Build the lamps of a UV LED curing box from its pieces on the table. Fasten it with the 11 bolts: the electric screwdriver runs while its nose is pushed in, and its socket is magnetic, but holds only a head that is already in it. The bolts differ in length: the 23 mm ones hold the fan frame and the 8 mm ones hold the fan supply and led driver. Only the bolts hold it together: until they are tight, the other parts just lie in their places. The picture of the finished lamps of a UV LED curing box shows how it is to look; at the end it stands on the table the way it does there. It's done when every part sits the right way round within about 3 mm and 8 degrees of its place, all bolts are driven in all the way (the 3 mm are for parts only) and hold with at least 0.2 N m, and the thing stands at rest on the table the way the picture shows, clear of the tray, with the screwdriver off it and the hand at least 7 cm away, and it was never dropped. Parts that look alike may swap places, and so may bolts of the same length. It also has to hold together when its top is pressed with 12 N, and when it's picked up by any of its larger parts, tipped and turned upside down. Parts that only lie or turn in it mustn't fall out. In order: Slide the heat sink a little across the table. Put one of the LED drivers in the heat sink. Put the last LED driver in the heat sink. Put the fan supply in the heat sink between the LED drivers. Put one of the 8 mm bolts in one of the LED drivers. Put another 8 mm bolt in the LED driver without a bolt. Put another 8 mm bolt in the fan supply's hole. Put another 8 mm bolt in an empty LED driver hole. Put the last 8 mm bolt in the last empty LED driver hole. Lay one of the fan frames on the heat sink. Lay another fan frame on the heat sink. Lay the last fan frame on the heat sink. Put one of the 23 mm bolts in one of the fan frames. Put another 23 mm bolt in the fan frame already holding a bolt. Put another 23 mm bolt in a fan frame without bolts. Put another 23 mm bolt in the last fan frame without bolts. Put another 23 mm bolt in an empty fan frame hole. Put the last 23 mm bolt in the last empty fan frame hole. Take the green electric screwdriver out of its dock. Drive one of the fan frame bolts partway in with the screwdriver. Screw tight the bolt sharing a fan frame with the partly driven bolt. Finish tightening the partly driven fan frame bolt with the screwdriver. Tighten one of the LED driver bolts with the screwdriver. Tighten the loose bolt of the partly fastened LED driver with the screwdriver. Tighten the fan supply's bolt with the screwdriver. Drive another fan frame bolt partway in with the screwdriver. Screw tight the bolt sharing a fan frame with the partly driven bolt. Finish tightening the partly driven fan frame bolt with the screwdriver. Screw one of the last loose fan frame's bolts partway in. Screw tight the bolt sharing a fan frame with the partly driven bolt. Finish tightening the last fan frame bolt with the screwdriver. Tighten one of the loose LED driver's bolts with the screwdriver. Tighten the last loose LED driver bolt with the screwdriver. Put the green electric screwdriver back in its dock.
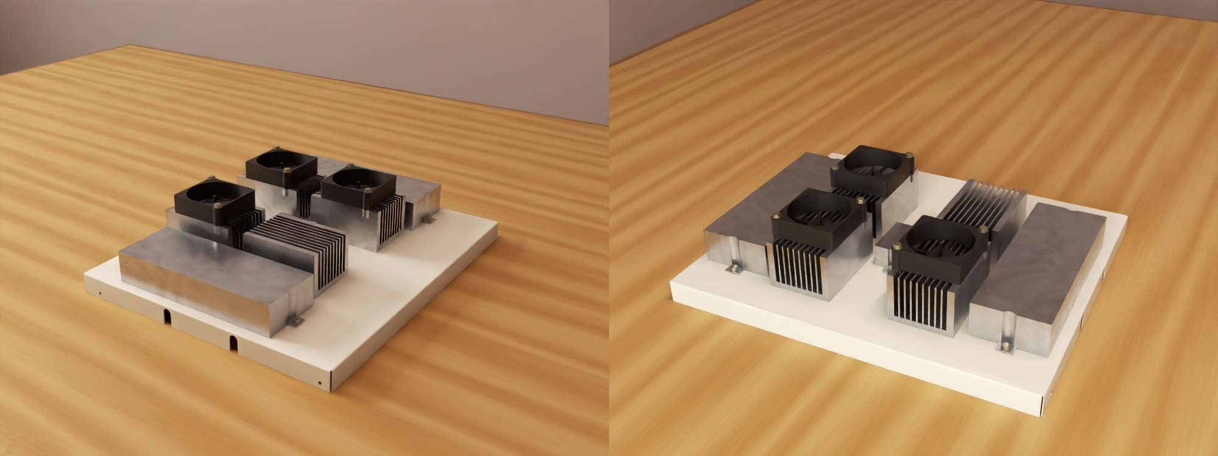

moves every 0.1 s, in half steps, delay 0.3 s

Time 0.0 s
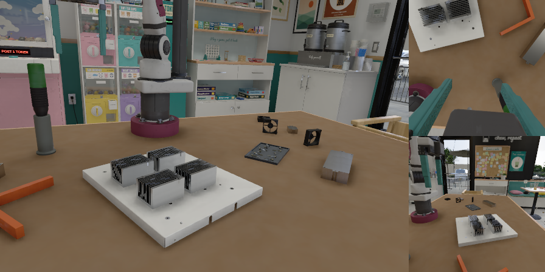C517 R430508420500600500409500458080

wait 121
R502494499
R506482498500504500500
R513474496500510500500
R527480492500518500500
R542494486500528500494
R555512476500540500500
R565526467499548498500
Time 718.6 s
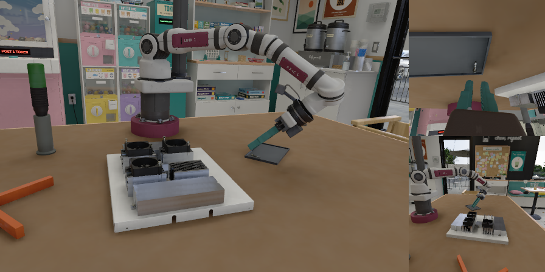C517 R537567441434570527450487414012

hold
hold
hold
hold
hold
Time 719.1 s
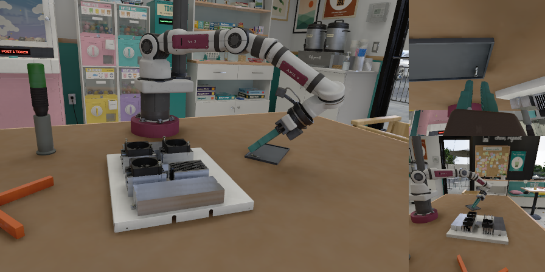C517 R537568441434570527450486414012

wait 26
R501502502500506500500
R501502502500508500500
R500504500
R500506500
R500506500
R500508500
R500508500
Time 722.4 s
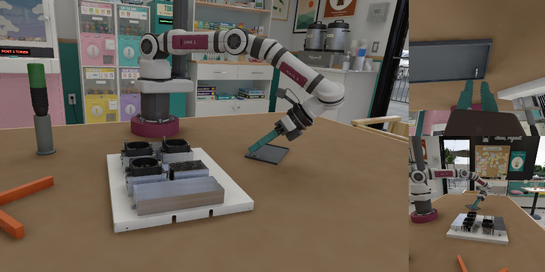C517 R537569441435570530447486416012

R500506500
R500504500
R500504500
R500504500
hold
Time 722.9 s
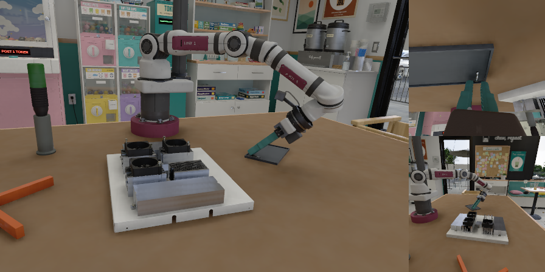C517 R537570441435570530447486416012

hold
R501500502500500500488
hold
R500500500
hold
hold
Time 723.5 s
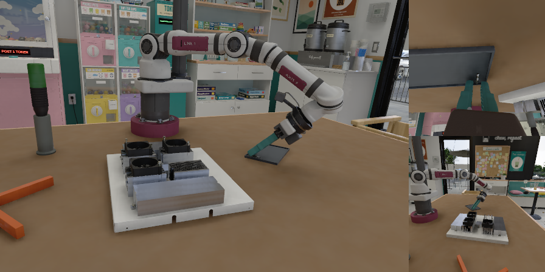C517 R537571441435570530447486416011

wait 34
R500494500
R500482500499498498500
R502476499499492498500
R504478499499480498500
R506486498499466498500
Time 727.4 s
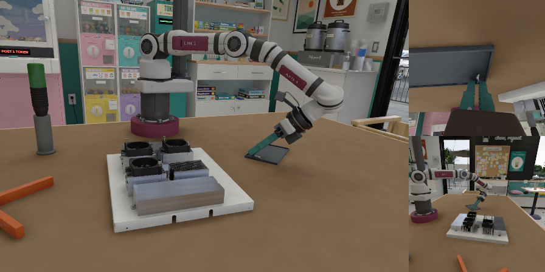C517 R537570441435570530447486416006

R510492497499454498500
R512498499500452500500
R514502498499454502500
R512506499499460502500
R510512499499468502500
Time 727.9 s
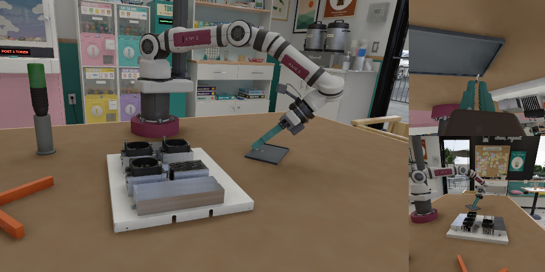C517 R539566441431571511471487405006

R506514498501478502500
R504516499
R502514499
R502510499
R502506499
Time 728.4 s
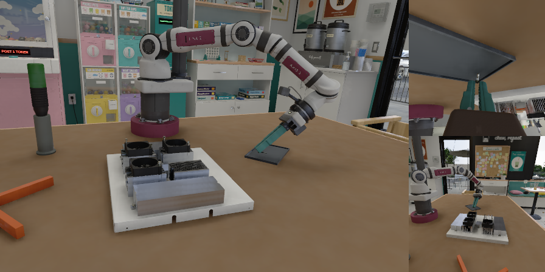C517 R541568440429570491500486401006

R500504500
R501504502
R501504502
hold
hold
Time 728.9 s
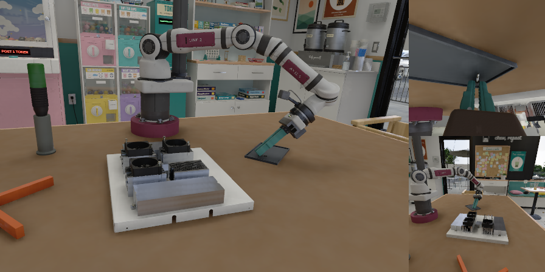C517 R542571440429570491500487401006

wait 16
R500500500500500500515
R500500500500500500506
hold
hold
R500492500
R500476500498502499500
R500468500491514492500
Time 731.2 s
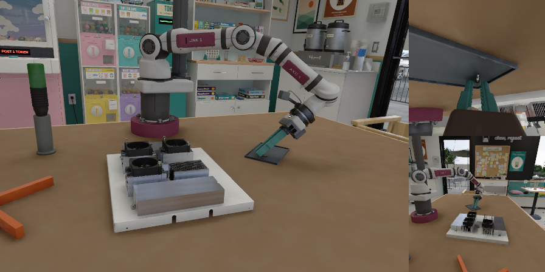C517 R542571440429570491500486401012

R499466502484528486500
R497472503477542477500
R499478502471554473500
R499484502470564469500
R499488504472566468500
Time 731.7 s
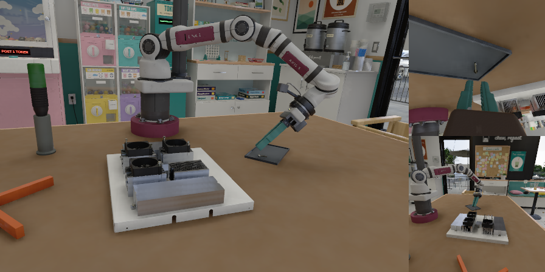C517 R541565441433574494485479403012

R501492504476568467500
R502494501479570469500
R502496499483570470500
R502496501485570469500
R502496501489570468500
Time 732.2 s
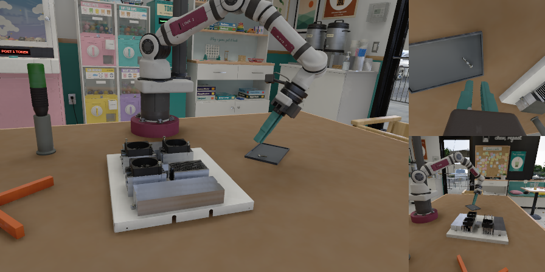C517 R541562442454589504435470430012

R502496501493568467500
R502498499497568468500
R504498499501568466500
R506498498505566467500
R506498500507564467500
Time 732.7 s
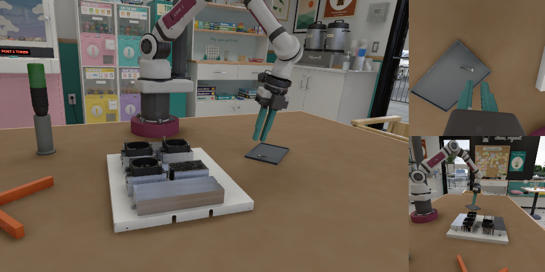C517 R542561443487598512402489487012

R504498501512560468500
R504498499512554468500
R504500499514548469500
R504502499515544473500
R504502499519544472500
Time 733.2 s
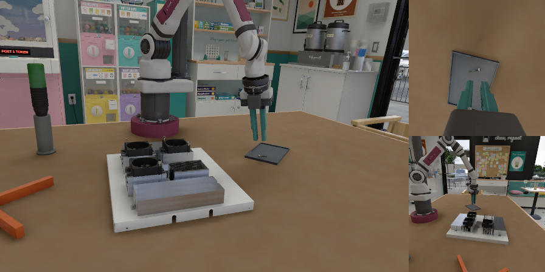C517 R543561443524596513412516544012

R503500497520544469500
R503502497525546464500
R505502496528548461500
R507504494532546458500
R507504494533542457500
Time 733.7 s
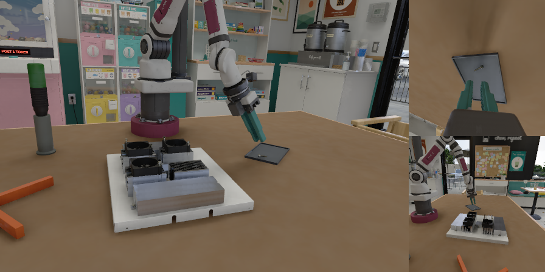C517 R544561443553584511443526578012

R505506495532536460500
R501510498529530463500
R499514498524522468500
R499520498520516476500
R500520500512510484500
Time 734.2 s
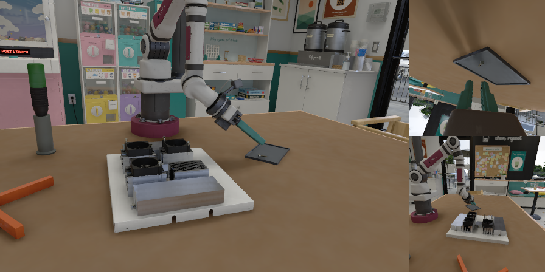C517 R546562442582557505485513598012

R501518502
R500512500501502498500
R500506500
hold
hold
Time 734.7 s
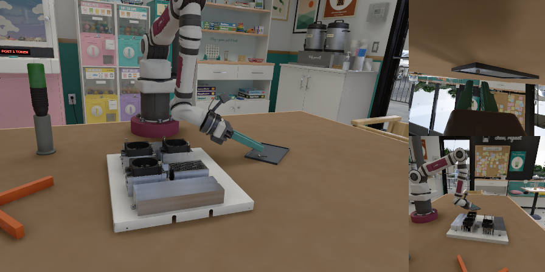C517 R546567442592540501499501600012

hold
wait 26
R500504500500498500500
R500510500
R500514500502498499500
R500512500
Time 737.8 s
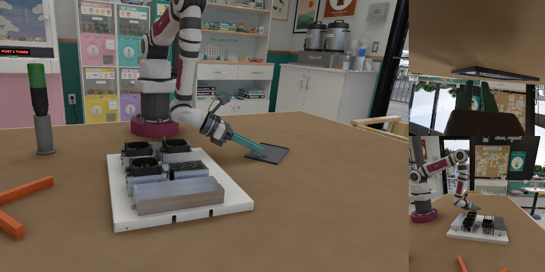C517 R546567442592540501499500600012

R499508498
R500506500
R500506500
R498506501
R498504501
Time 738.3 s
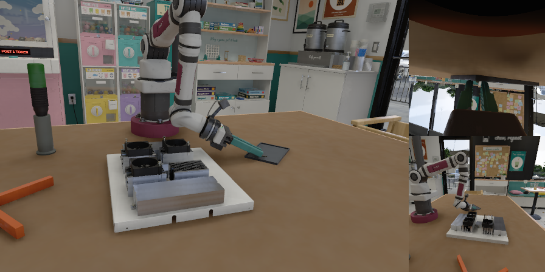C517 R545570441592540502498499600012

R500502500
hold
R502502501501498502488
hold
R500502500
hold
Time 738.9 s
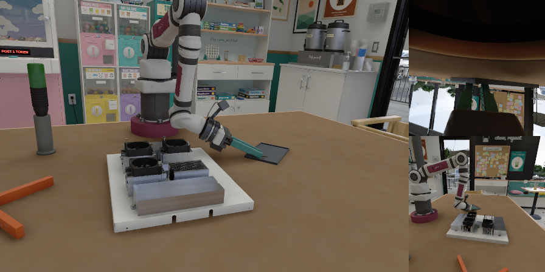C517 R545571441592540502498500600012

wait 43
R500500500
R498486501498500501500
R498466499495500504500
R484448488484494511500
R470438475470488519500
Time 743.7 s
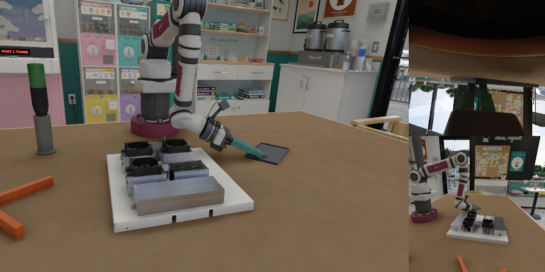C517 R546571441592540503497499600006

R452442464458480527500
R442448456452474530500
R436454452449468533500
R434460450449464533500
R434464450449460533500
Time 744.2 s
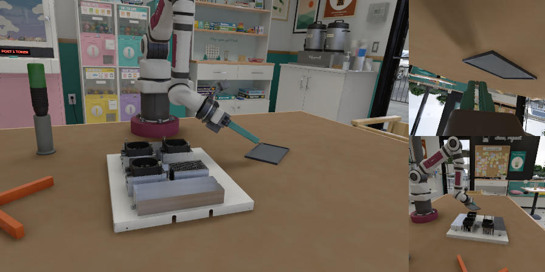C517 R538557436584554500486522596006

R434468452451458533500
R434470450453454532500
R432472445455450532500
R429474439457446531500
R427476440458444529500
